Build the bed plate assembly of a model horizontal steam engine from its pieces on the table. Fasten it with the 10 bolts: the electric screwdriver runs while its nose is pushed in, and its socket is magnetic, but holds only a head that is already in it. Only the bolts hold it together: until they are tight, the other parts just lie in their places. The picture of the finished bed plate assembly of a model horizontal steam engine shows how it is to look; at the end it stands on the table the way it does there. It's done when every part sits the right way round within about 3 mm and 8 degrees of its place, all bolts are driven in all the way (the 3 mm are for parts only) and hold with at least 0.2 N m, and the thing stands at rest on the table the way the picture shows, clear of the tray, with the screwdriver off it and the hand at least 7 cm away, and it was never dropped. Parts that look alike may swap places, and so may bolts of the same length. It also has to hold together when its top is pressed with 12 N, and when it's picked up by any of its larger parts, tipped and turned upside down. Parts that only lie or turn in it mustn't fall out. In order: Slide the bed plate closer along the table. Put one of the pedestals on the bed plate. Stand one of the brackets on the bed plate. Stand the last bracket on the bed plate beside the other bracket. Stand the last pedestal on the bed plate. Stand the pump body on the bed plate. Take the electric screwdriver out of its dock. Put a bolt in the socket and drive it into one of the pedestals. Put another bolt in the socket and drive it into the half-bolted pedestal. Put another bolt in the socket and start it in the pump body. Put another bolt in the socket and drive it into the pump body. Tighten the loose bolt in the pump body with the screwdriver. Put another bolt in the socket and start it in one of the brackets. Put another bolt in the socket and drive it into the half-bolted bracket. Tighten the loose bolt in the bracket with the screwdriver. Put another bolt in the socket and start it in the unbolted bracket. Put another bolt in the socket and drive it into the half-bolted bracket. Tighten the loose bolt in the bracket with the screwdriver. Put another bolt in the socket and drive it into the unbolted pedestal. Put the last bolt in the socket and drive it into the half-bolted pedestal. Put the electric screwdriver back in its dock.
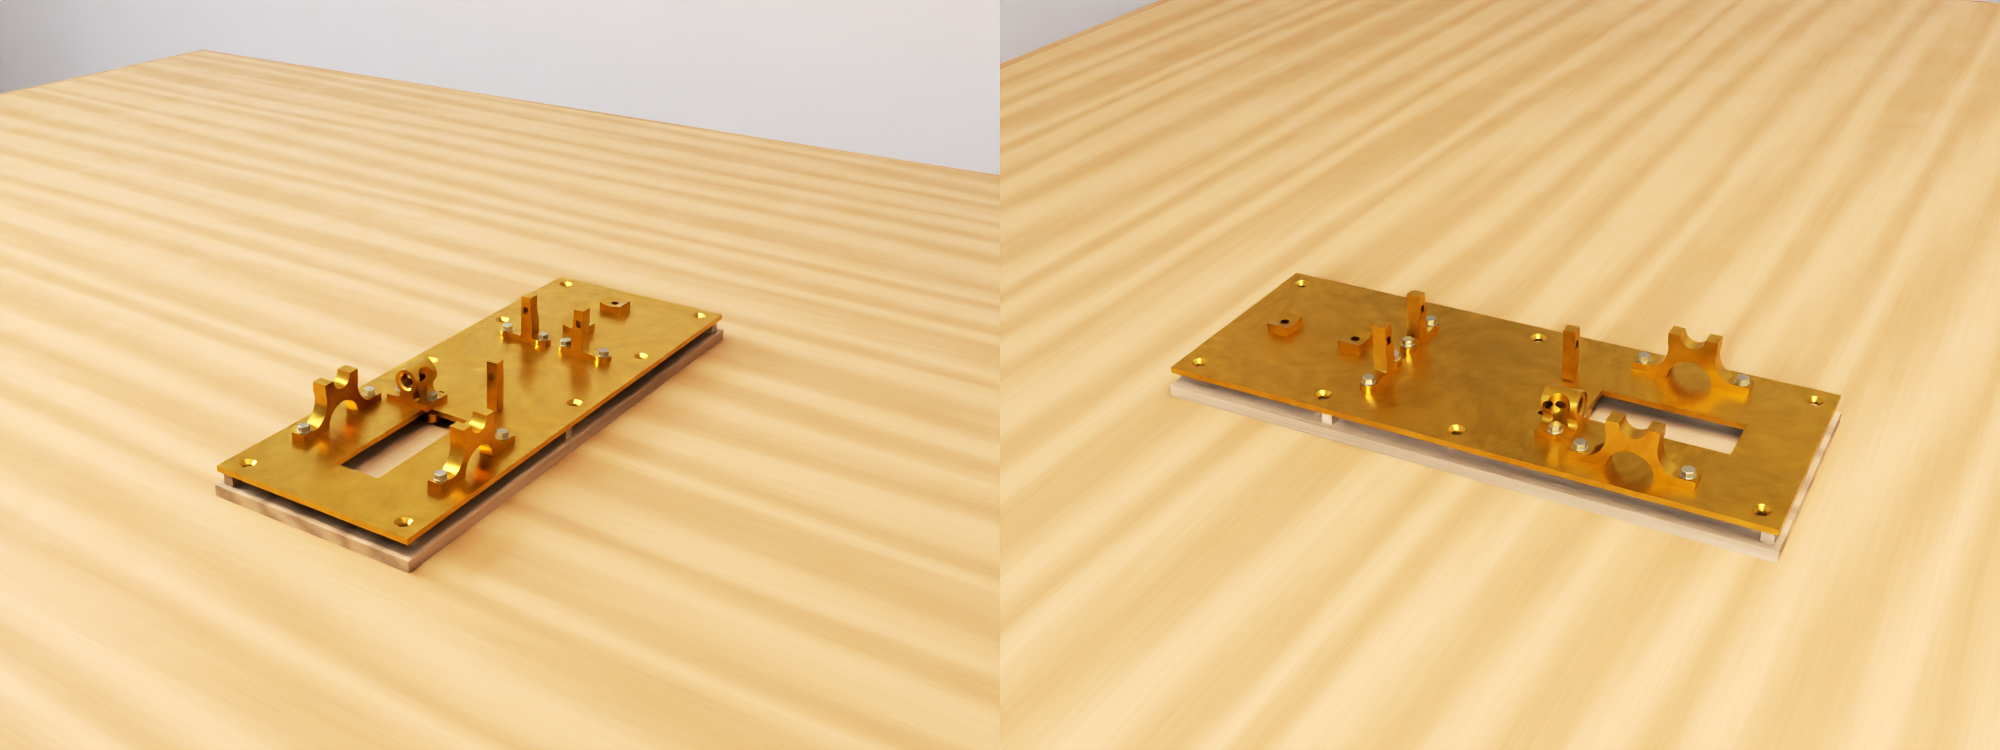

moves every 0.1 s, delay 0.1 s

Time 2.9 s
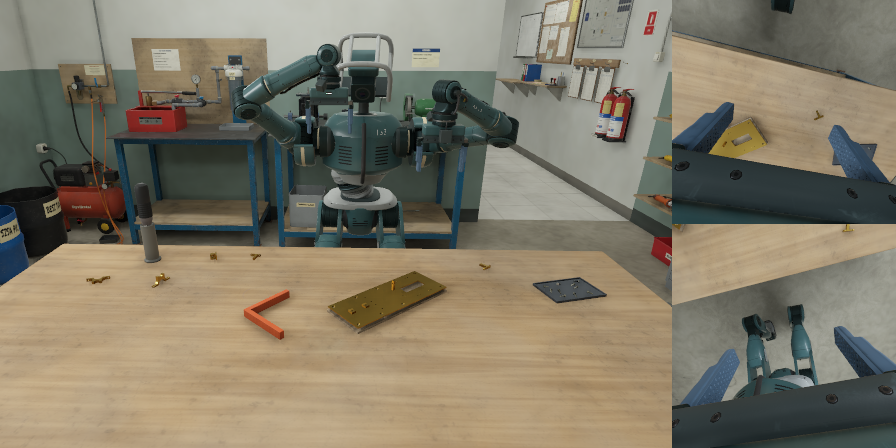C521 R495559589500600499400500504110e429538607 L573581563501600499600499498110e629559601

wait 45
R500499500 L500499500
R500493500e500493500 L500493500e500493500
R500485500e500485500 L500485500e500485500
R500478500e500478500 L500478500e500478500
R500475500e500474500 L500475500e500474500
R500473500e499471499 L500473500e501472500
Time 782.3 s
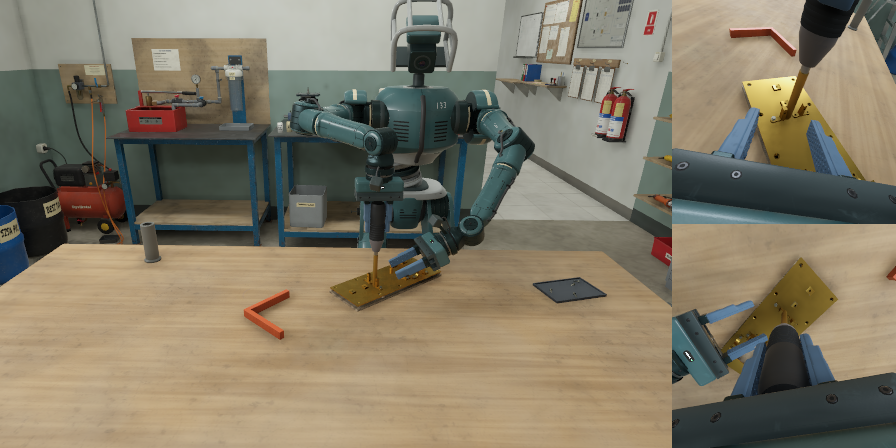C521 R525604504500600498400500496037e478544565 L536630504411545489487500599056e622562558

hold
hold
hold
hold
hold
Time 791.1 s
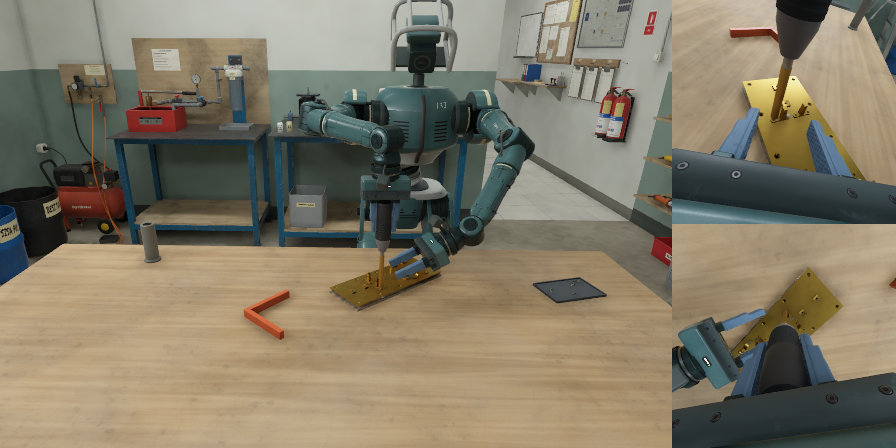C521 R529602499500600498400500496037e484544562 L536630504411545489487500599056e622562558

R501504500
R500505500
R500507500
R500508500
R500508500
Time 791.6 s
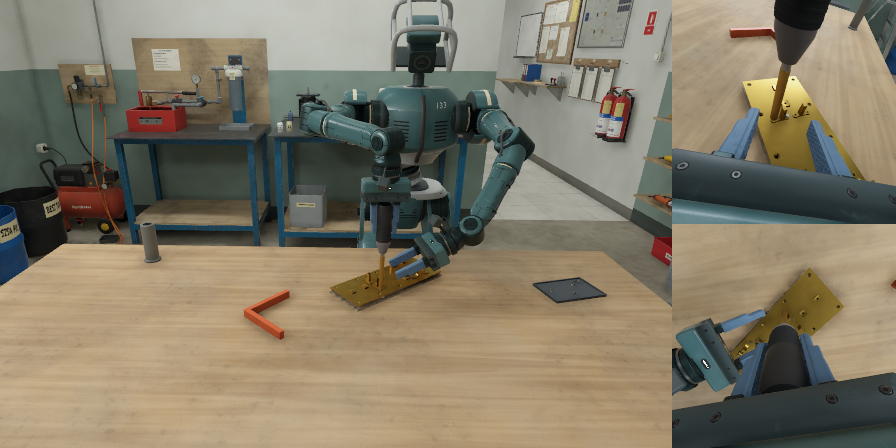C521 R529603499500600498400500496037e485544562 L536630504411545489487500599056e622562558

R500508500
hold
hold
hold
hold
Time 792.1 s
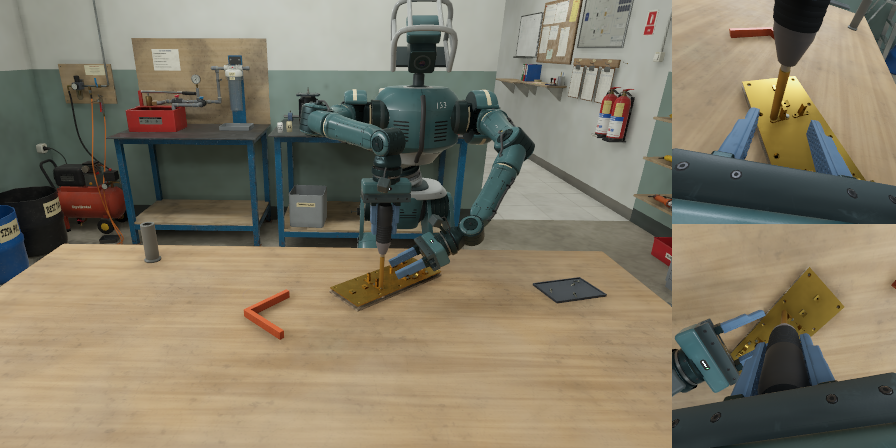C521 R529603499500600498400500496037e485545562 L536630504411545489487500599056e622562558

R500508500
hold
hold
R499507500
hold
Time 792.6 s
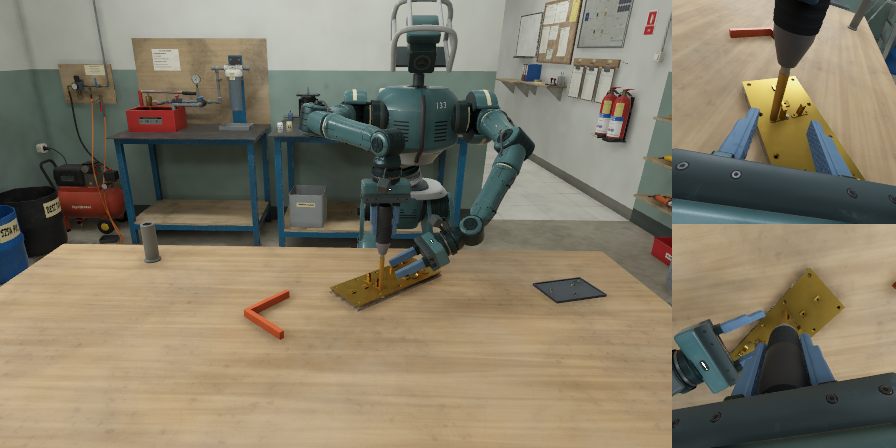C521 R529604499500600498400500496037e485545562 L536630504411545489487500599056e622562558

hold
hold
R500506500
R500507500
hold
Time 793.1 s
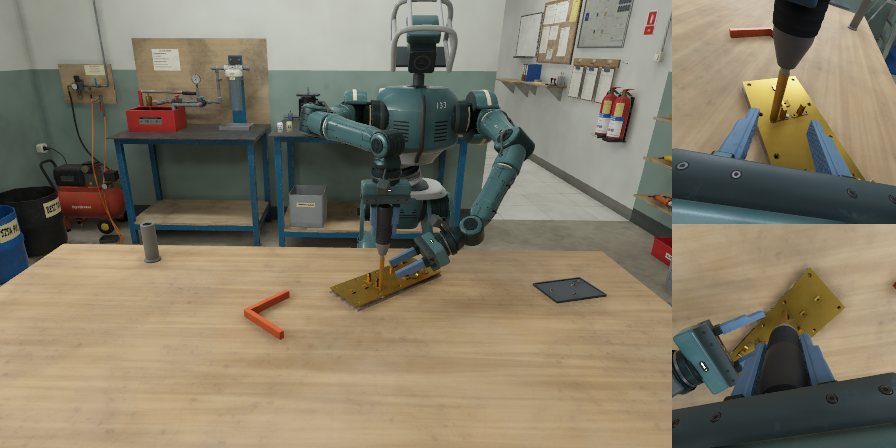C521 R529604499500600498400500496037e485545562 L536630504411545489487500599056e622562558

hold
hold
hold
hold
hold
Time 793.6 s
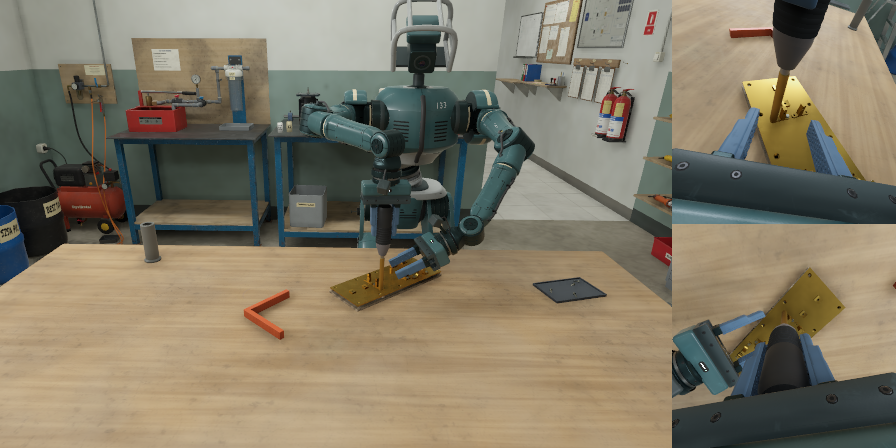C521 R529604499500600498400500496037e485545562 L536630504411545489487500599056e622562558

hold
R500506501
hold
hold
R500506500
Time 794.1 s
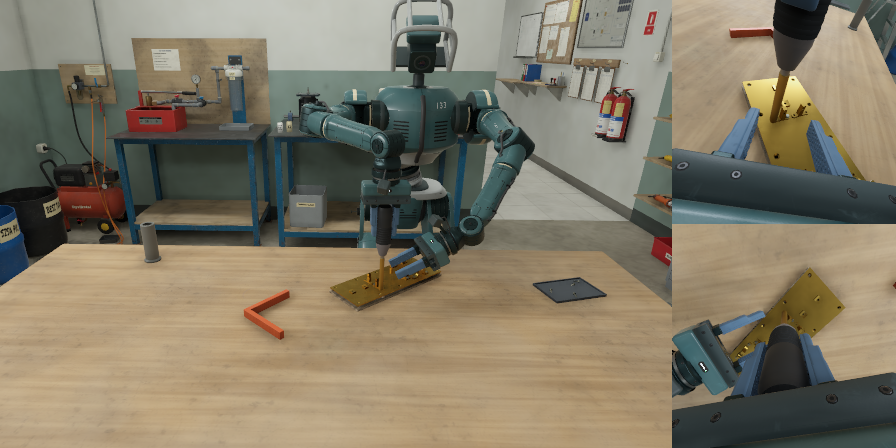C521 R529605499500600497400500496037e485545562 L536630504411545489487500599056e622562558

R499506500
hold
hold
hold
hold
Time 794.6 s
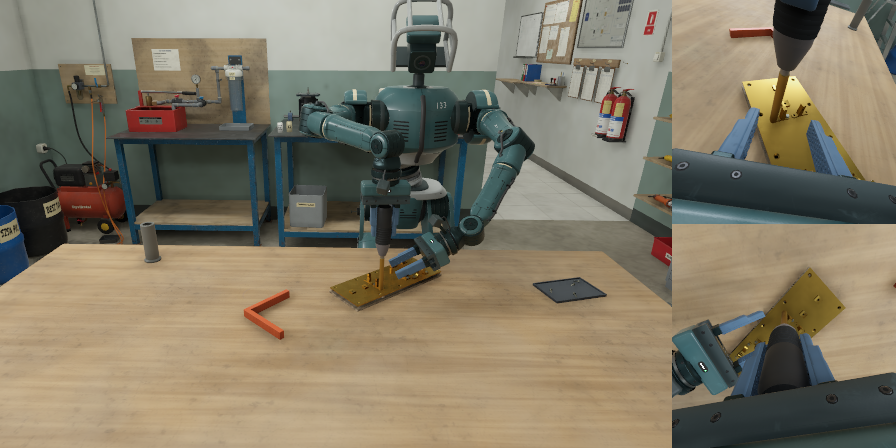C521 R529605499500600498400500496037e484545562 L536630504411545489487500599056e622562558

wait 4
R500505500
R500502501
R500500501
R500500501
hold
R500501501
hold
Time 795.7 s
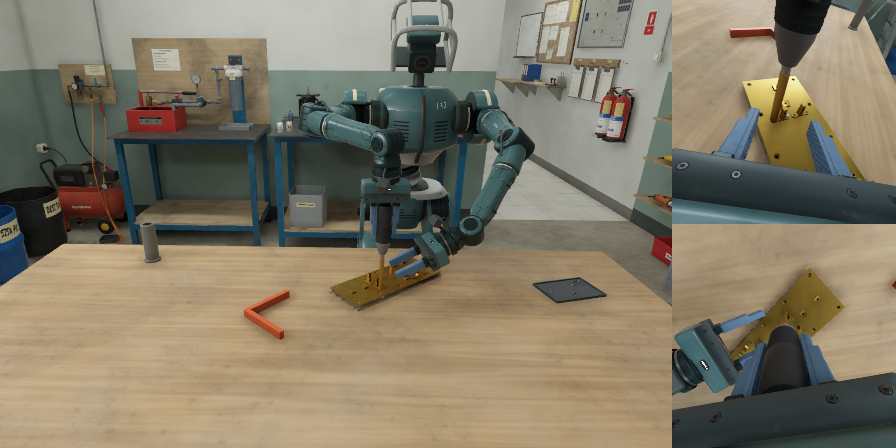C521 R529604499500600497400500496037e484545562 L536630504411545489487500599056e622562558

hold
hold
hold
hold
hold
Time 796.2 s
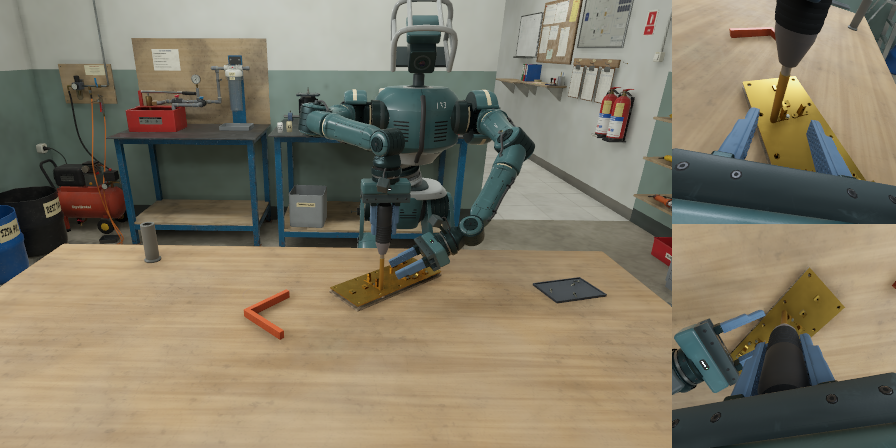C521 R529604499500600497400500496037e484545562 L536630504411545489487500599056e622562558

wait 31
R500501500
hold
hold
hold
hold
hold
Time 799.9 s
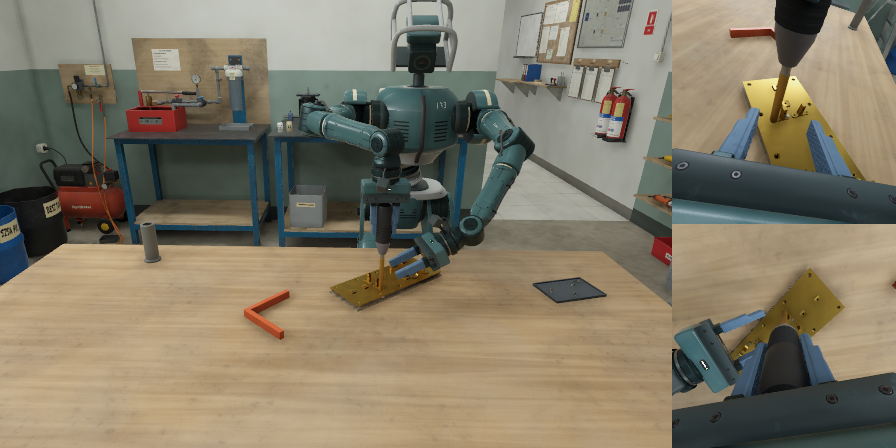C521 R529604499500600497400500496037e484545562 L536630504411545489487500599056e622562558

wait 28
L501500500500499500495
L506500500501495499500
L511499500501490497500
L517498501502485495500
R500499500 L523497502503481494496
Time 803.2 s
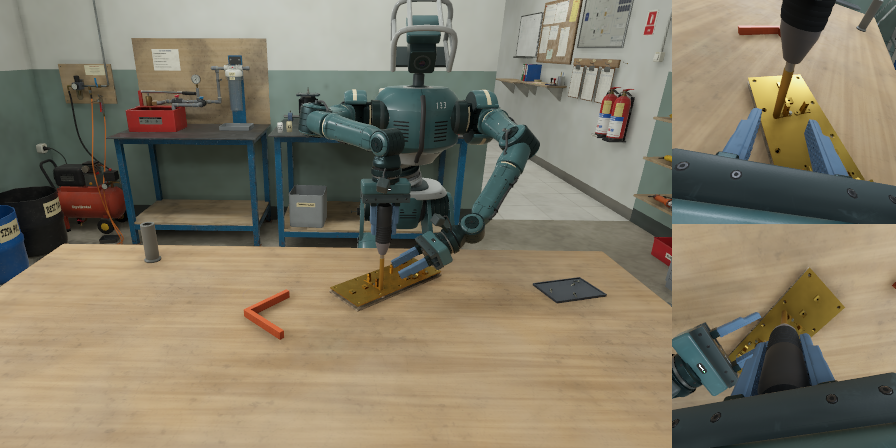C521 R529604499500600497400500496037e484545562 L538630504414547482479499598051e627559558

R500492500 L529497502503477493500
R500482500 L532497502504474492496e552527514
R500468501e503484501 L534497503505472492500e541533516
R501462501 L535497501506471493495
R500459500 L535498499506470494500
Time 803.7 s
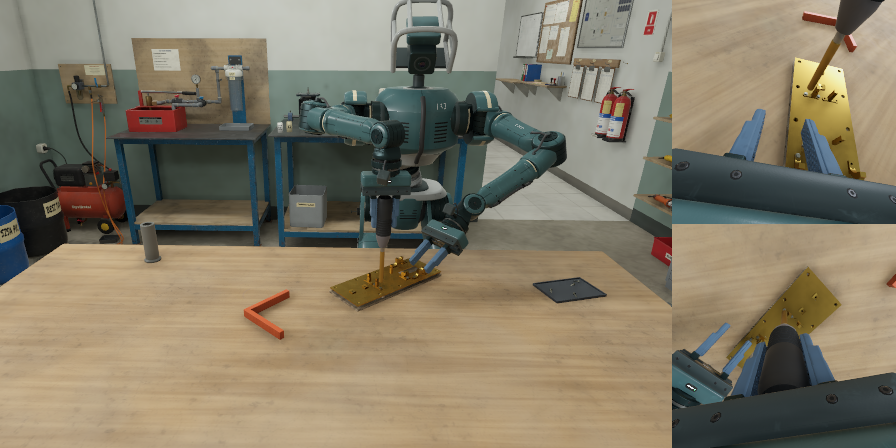C521 R529595499500600498400500496037e485539563 L556628506440561449434498575039e653568565

R502461501 L536500500507471494496e507506505
R511466507 L536499502508471495500
R522473514 L536498502509471496496
R532485520 L536500502510471496500
R538494522 L536499501510471497495e497494497
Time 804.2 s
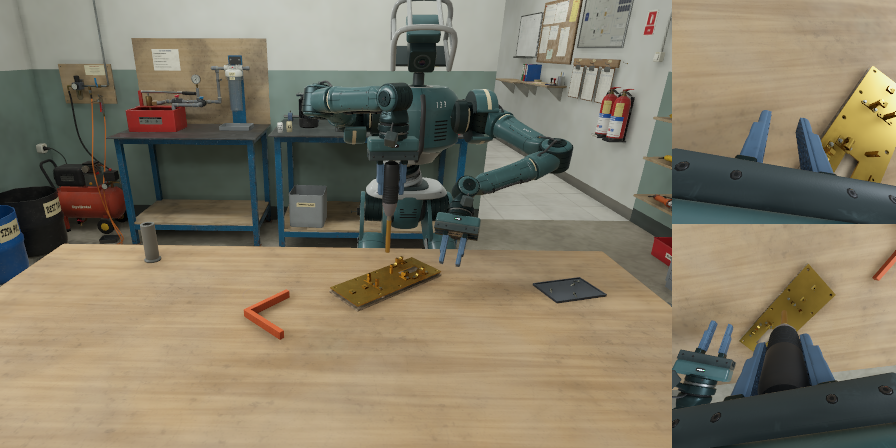C521 R534578503500600498400500496037e487532563 L574627506475573436406497534030e656570567

R540499524 L534499502509471499500
R541500526 L534499502509471500496
R539500526 L534501503510471501500
R537499524 L533501503510471501496
R533499522 L534502502509471502500
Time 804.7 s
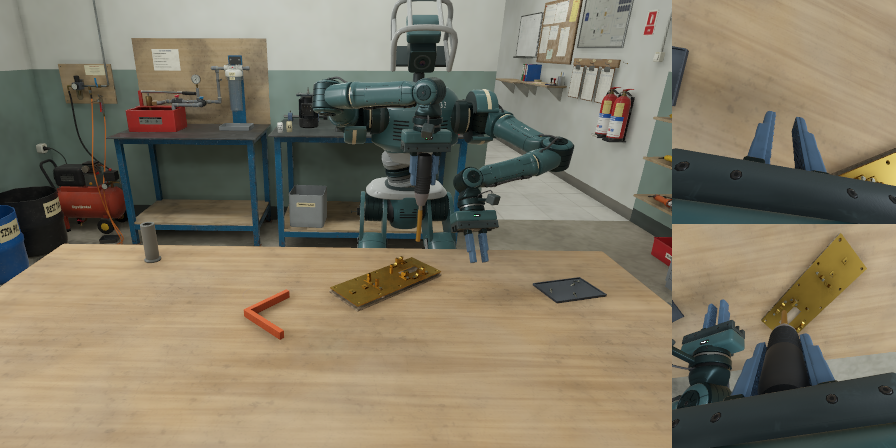C521 R557577517500600498400500496037e496530562 L595626508511585449404497474017e656569566

R527499518 L534501502508471504495
R519498513e511495500 L535501503508471505500e507498503
R512498508 L534501503508472506497
R506499504 L535501501507471506500
L534502500506471507500
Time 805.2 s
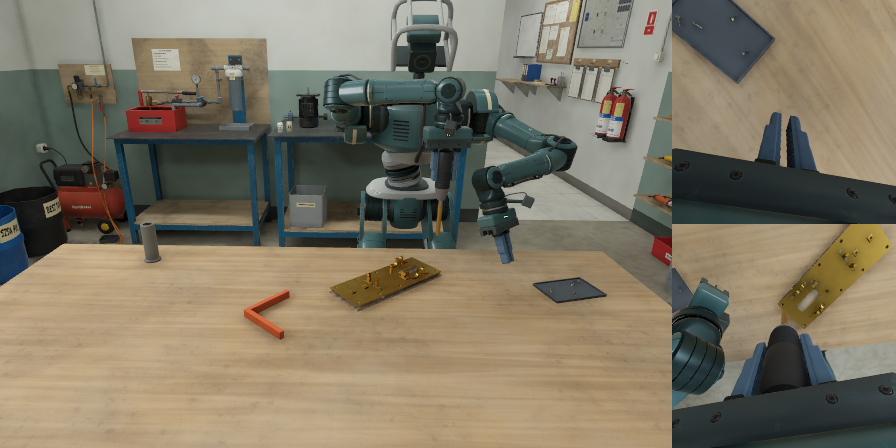C521 R569577525500600498400500496037e502528562 L613627509525593474432497427008e659569568

L534503502505471508500
L533505504504472508500
L534506503503472508500
L534507501502472509500
L535507501501471509500
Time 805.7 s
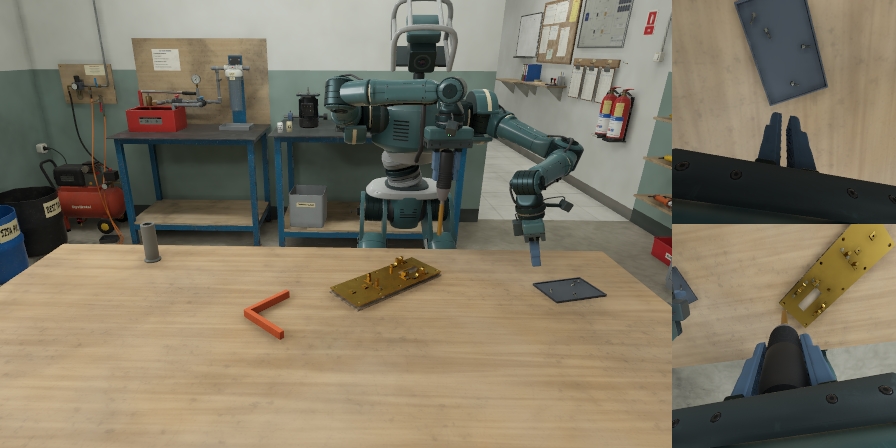C521 R569577525500600498400500496037e502528562 L630629510520598493476498403008e665571572

L535509502500471509500
L533510502499473509500
L531511503499475508500
L525511501498479507500
L519512500498484505500
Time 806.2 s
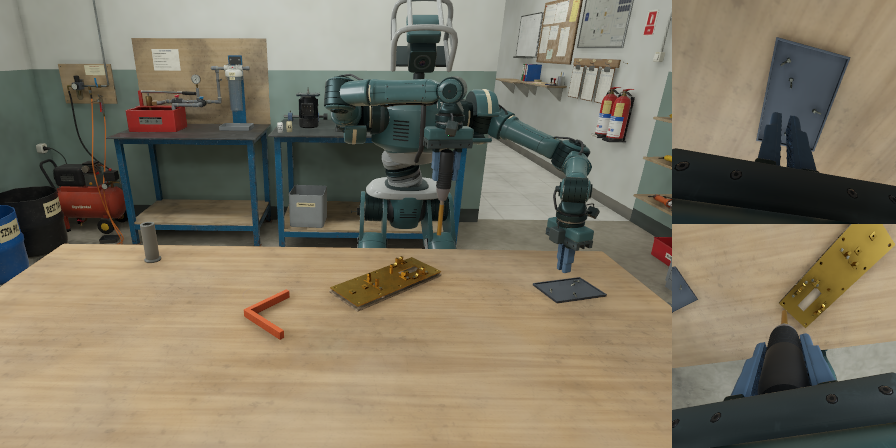C521 R569577525500600498400500496037e502528562 L650635511503600499533499406008e676574581

L510512501499491503500
L504511501
L501507501
hold
hold
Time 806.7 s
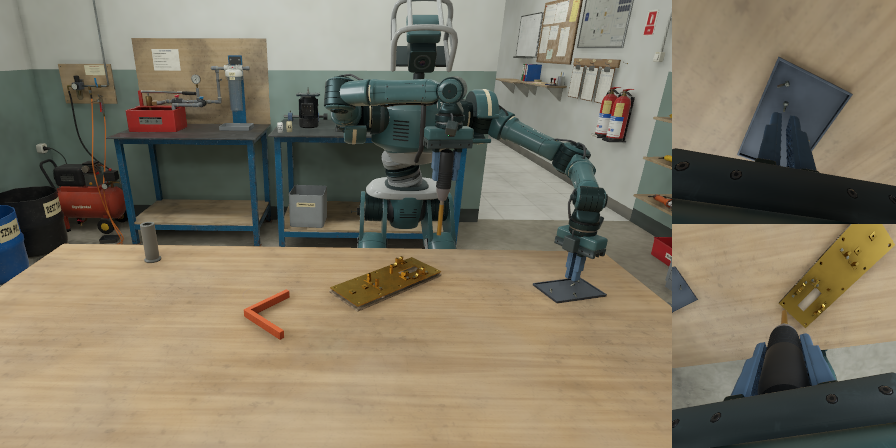C521 R569577525500600498400500496037e502528562 L654640511499600498544499410008e677576583

hold
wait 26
L500502500500498500500
L500506499500497500500
L501510500500497500500
L501511501500497500500
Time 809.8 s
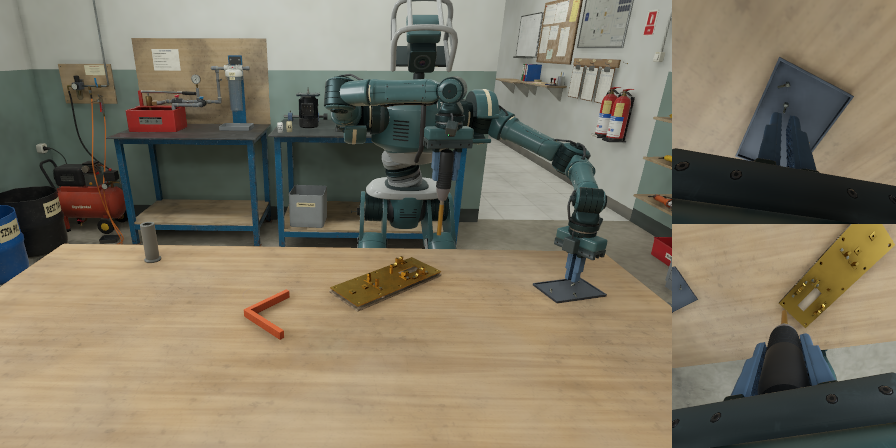C521 R569577525500600498400500496037e502528562 L654641511499600498546499411008e676576583

L501509501
L501507501500499500500
L500504501
hold
L500500500
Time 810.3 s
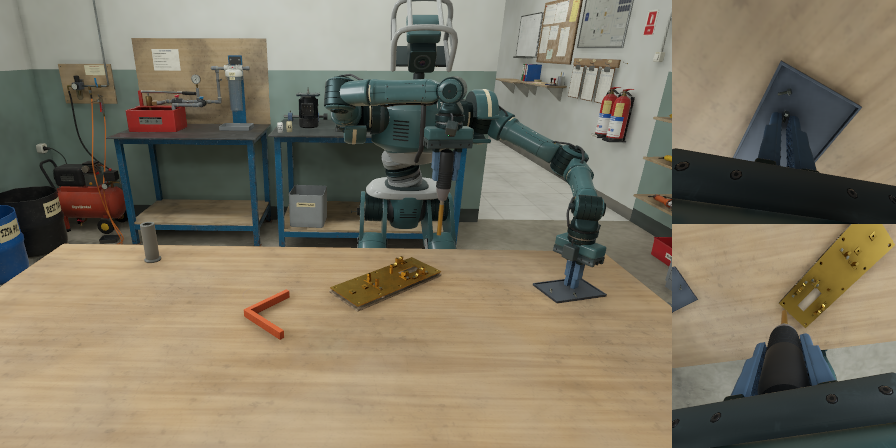C521 R569577525500600498400500496037e502528562 L654645511499600498548499412008e676578583

L500500500500500500497
hold
L500500500500500500497
hold
hold
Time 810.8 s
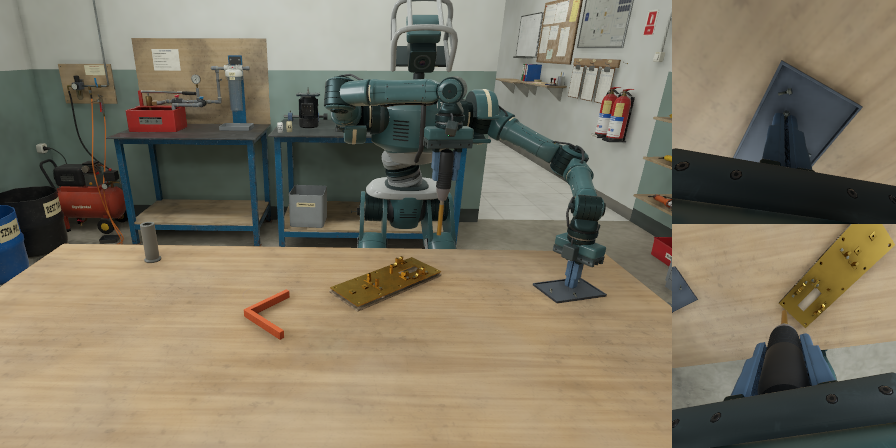C521 R569577525500600498400500496037e502528562 L654645511499600498548499412002e675578583

hold
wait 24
L500497500
L500488499
L498479500500504499500
L492475502501511496500
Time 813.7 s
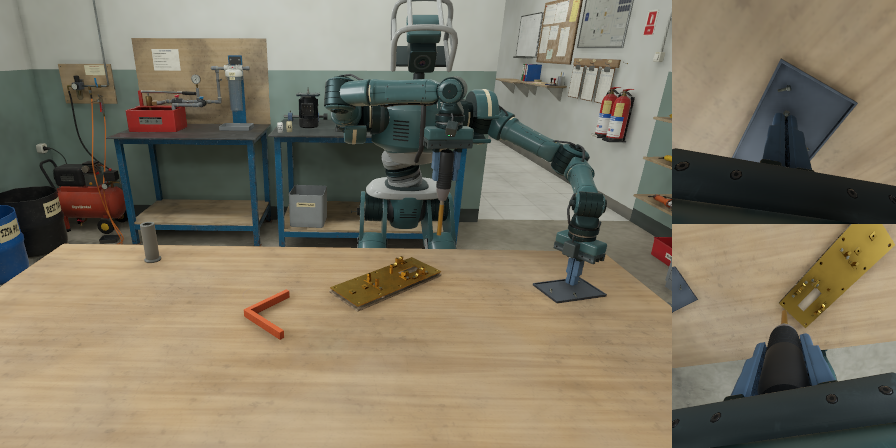C521 R569577525500600498400500496037e502528562 L654640511500600498546499411002e676576583

L487474503502518493500
L482474503503524491500
L480475503503528490500
L479478504502529489500
L479482505500529489500
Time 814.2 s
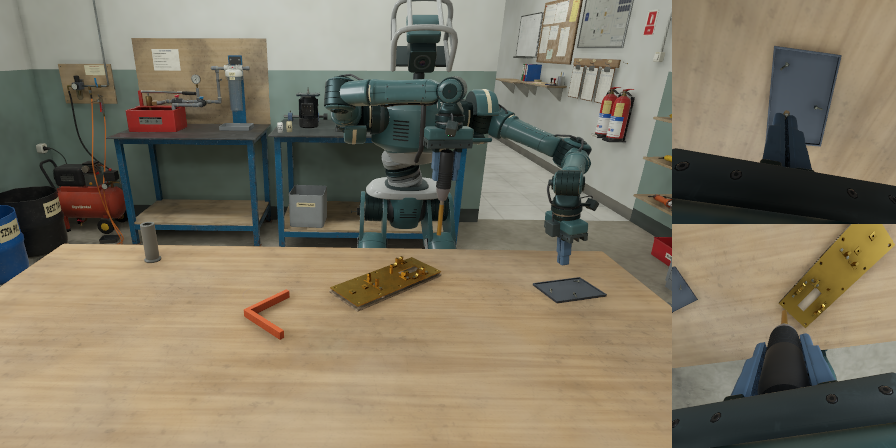C521 R569577525500600498400500496037e502528562 L644627513516599498502498400002e674570578

L479487504498529489500
L479490504498529490500
L480492504497528490500e499492497
L480493504496528491500
L478495503494529492500
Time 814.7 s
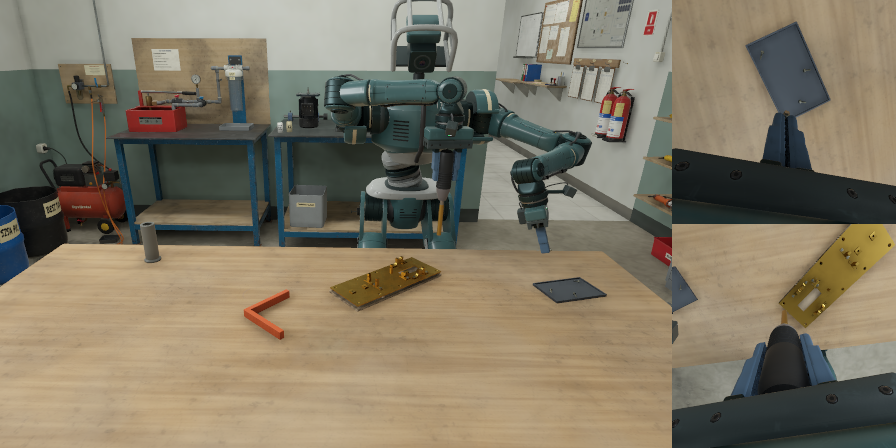C521 R569577525500600498400500496037e502528562 L634622516530594482453498412002e672567576

L477496503493529492500
L478495503492528492500
L478495503492528494500
L477497502491529495500
L477499502490529495500
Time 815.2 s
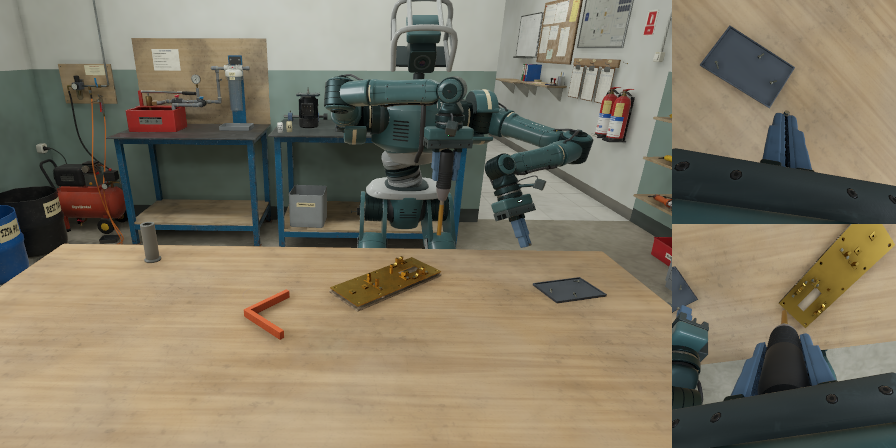C521 R569577525500600498400500496037e502528562 L621619517523584450411498455002e675566578

L478499504490529497500e511498509
L479499505490529498500
L479499505490529499500
L479501505489529500500
L479503505489528502500e515500518
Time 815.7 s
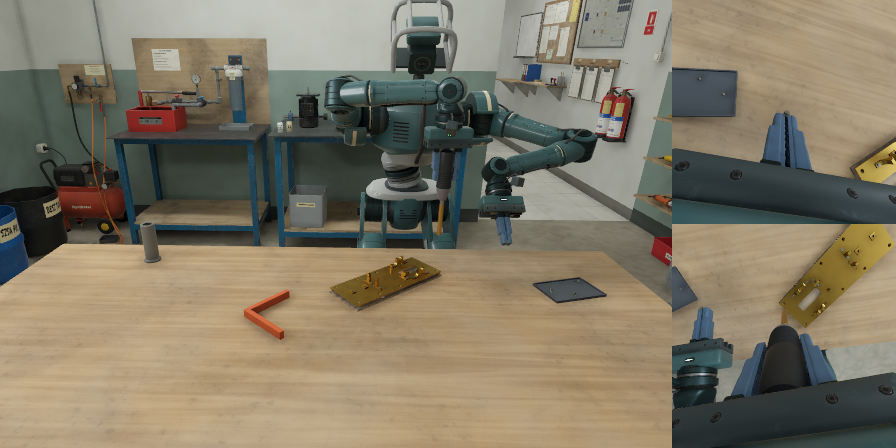C521 R569577525500600498400500496037e502529562 L609619519492571430401498510002e682566585

L479502505490529503500
L478502504490529504500
L479502504490529505500
L479501503491529506500e508506512
R500498500 L479501502492529507500e503506507
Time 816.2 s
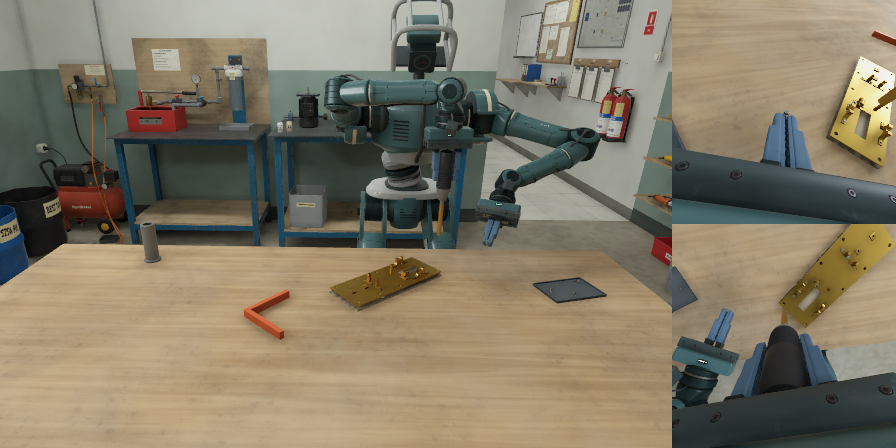C521 R569577525500600498400500496037e502529562 L597620521448555435421498561002e688568593

L478502502493529508500
L477502503493529509500
L478501503494528510500e480471468
L480500503495527510500
L481499502496528510500
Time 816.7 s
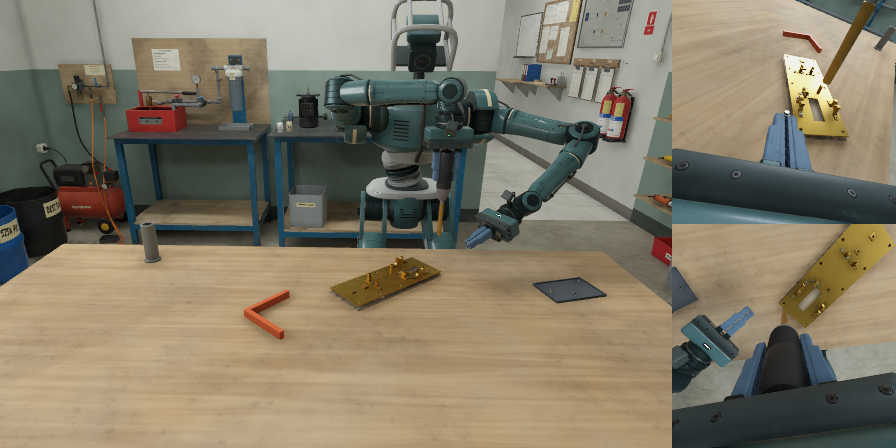C521 R569577525500600498400500496037e502528562 L585621522413536467464499593002e680558581

L479501504498529510500
L479502505499528510500
L480502506499526509500
L480500506499522508500
L480499506500516506500
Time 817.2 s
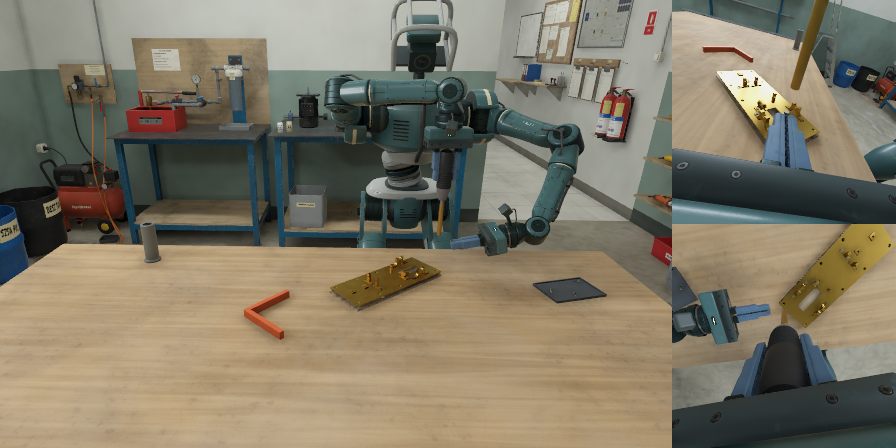C521 R569577525500600498400500496037e502528562 L574622525403520514514500599002e658562566

L482498505500508503500
L487498503500502501500
L493499502
hold
L500499500
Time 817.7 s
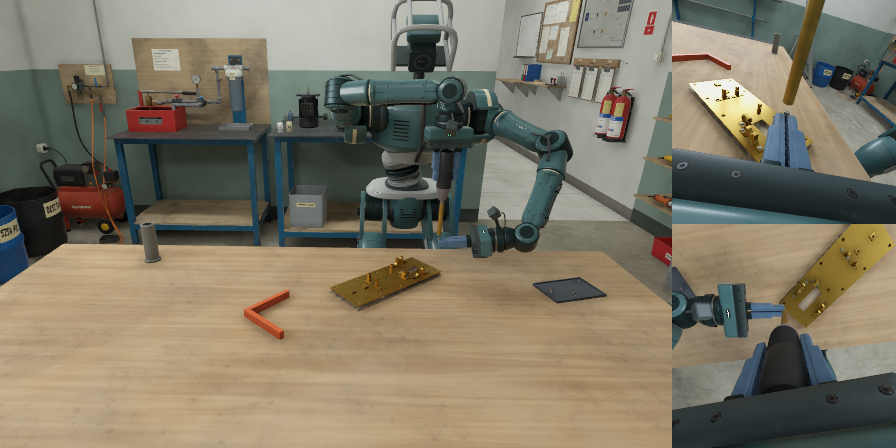C521 R569577525500600498400500496037e502528562 L568622526404517521521500598002e653564564

hold
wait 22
L499499500
L497497499
L497495499
L499495500
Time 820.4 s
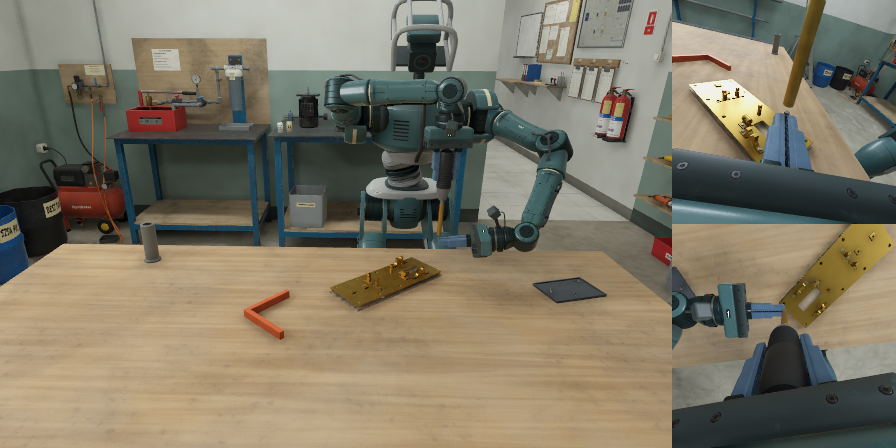C521 R569577525500600498400500496037e502528562 L567620526404517521521500598002e653564564

L500495500
L500495499
L500495499
L500493499500500501500
L500492500500500503500
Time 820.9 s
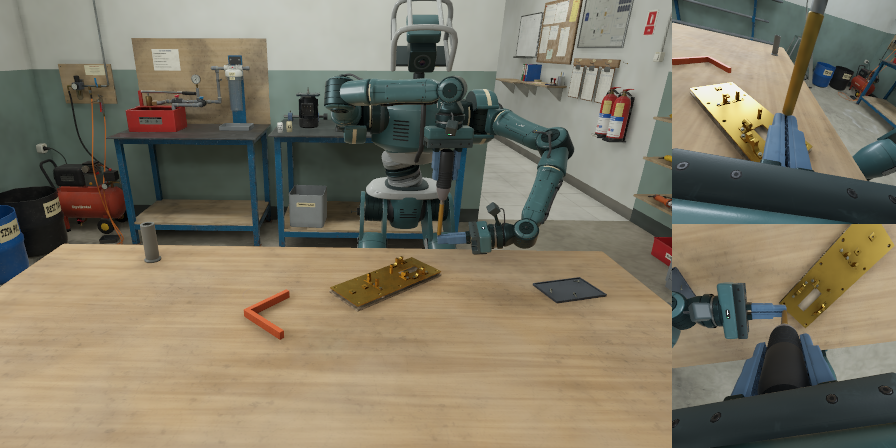C521 R569577525500600498400500496037e502528562 L567618526404518521521500598002e653562564

L499492500501500505500
L499494500502500507500
L499495499502500509500
L498496499502500511500
L498498500502500510500
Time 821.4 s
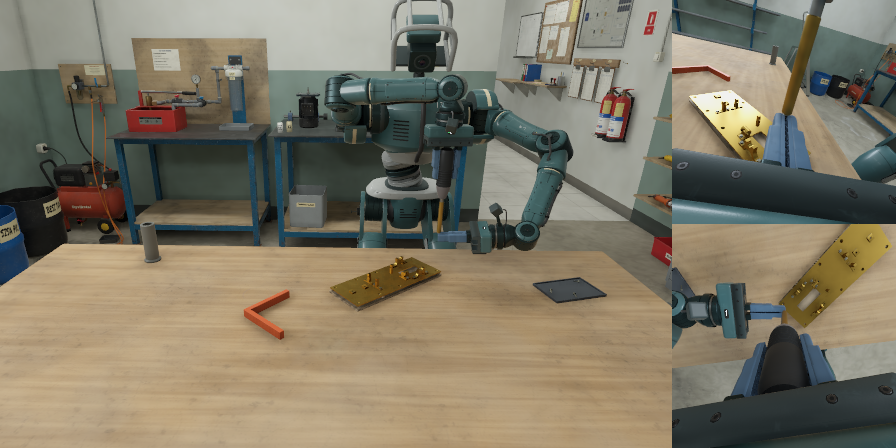C521 R569576525500600498400500496037e502527562 L567617526403509521521499598002e653565564

L499499501501500506500
hold
L500498500499500499500
L500498500499500496500
L500500500499499495500
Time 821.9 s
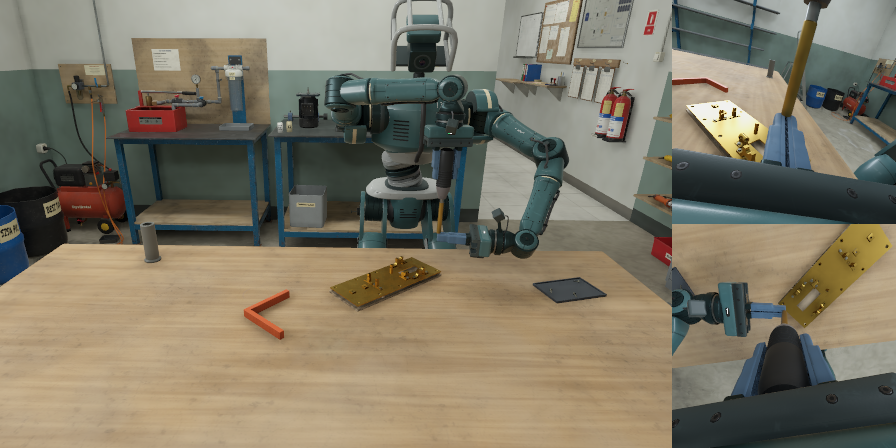C521 R569576525500600498400500496037e502527562 L567617526402503522522500598001e652568565

L500502500499499496500
L500502500500500498500
L499503500
hold
hold
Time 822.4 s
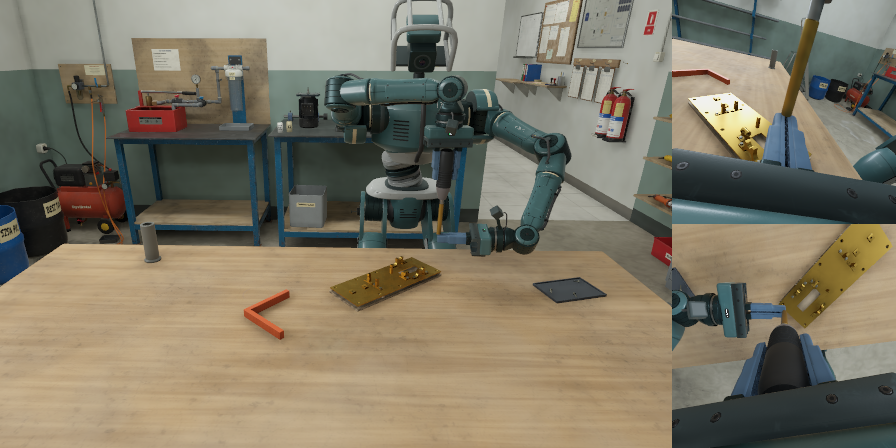C521 R569577525499600498400499496037e502528562 L567618526403508522522500598002e652567564

hold
hold
hold
hold
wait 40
L500500500500500499514
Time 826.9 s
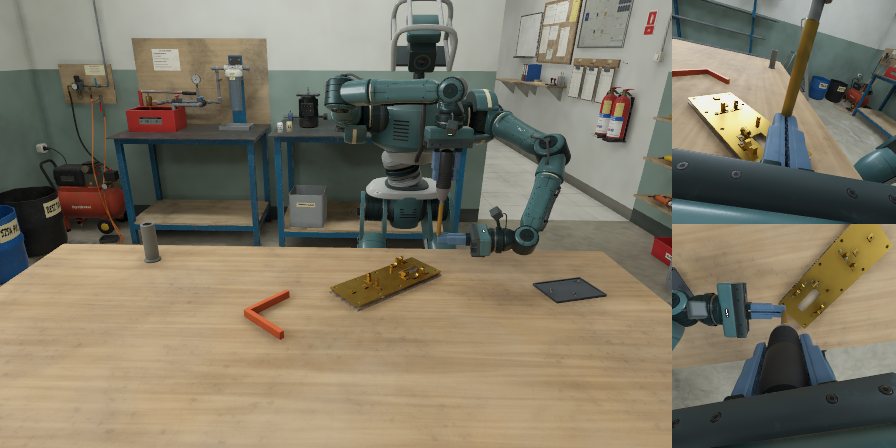C521 R569577525499600497400499496037e502528562 L567618526403508521521500598002e652567564

L500500500500500499510
hold
hold
hold
R498494500
R496486499
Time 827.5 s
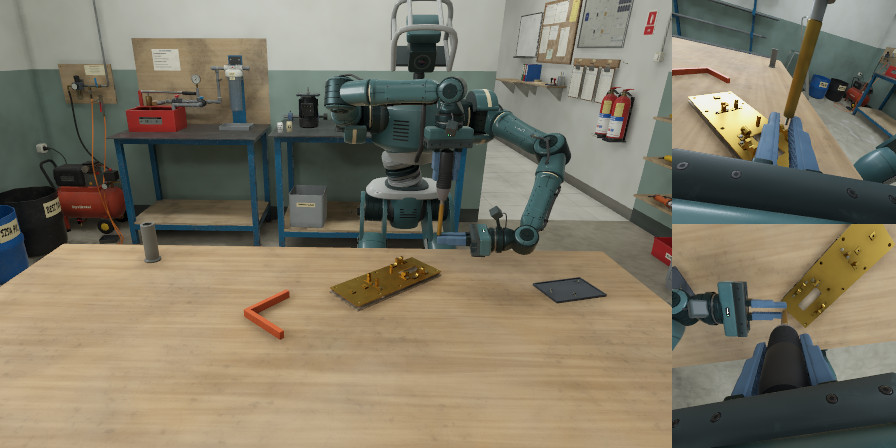C521 R569577525500600498400500496037e502528562 L567618526403508521521500598012e652567564

R485486496
R470493492 L500500500500500500507
R458498490 L494503498499499499500
R452499490 L487505495499498497513
R451498488 L479508491499497494500
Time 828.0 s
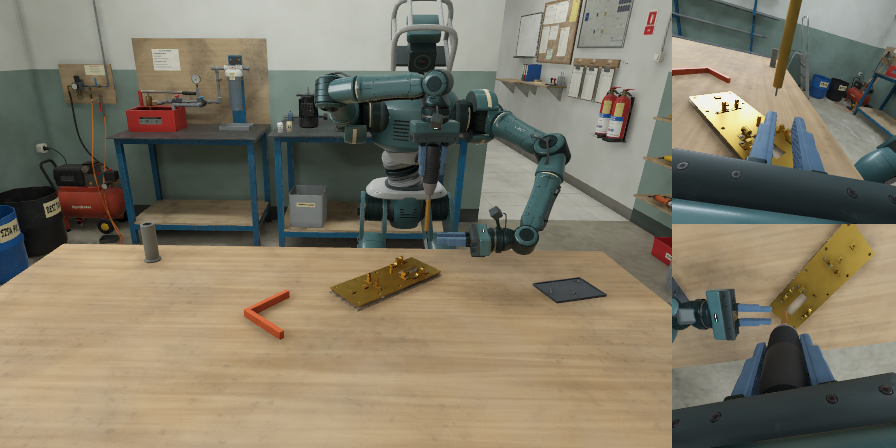C521 R554573521500600498400500496037e489528564 L565619525403510521521500598023e650567564

R452498486e471501510 L472510487499496491518
R453498486 L466512485498496489500
R454498487499501500500 L462513483498495488517
R458502488 L461513482499494488500
R464506490500500500500 L463513481499494488500
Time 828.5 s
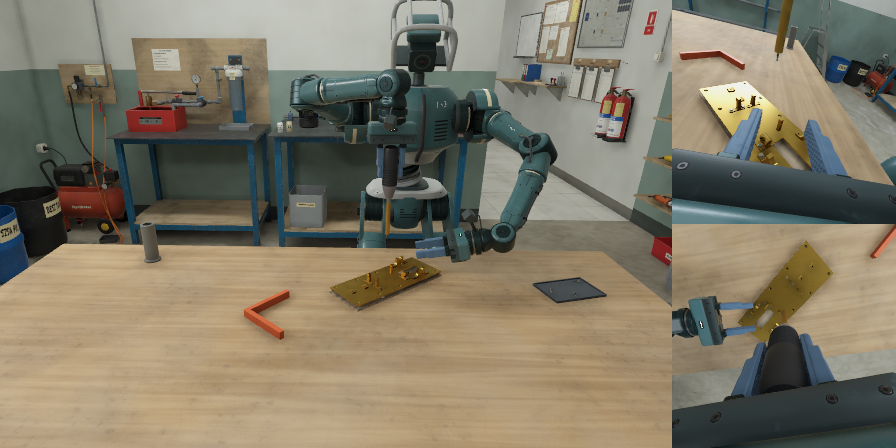C521 R528573514501600497400501497037e474530570 L547625517405528513513499599056e634565560

R477512494 L467512484499495489500
R490516498 L471509488499495491500
R498518500 L478506492499496494500
R500518501 L485504494499498496500
R500518501 L492503497500499497500
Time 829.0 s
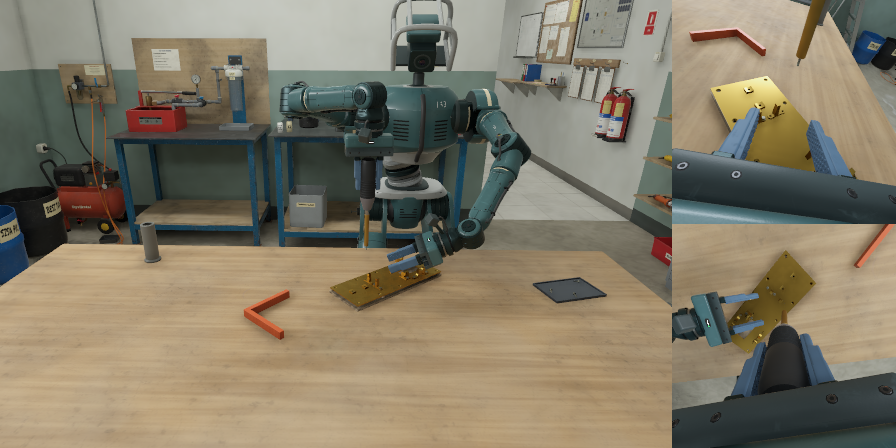C521 R520581511501600497400500496037e470535571 L532630510410543505505499600056e618566559

R499518500 L497501499500499499500
R500517500
R501518501e499505500
R500518501
R500517500
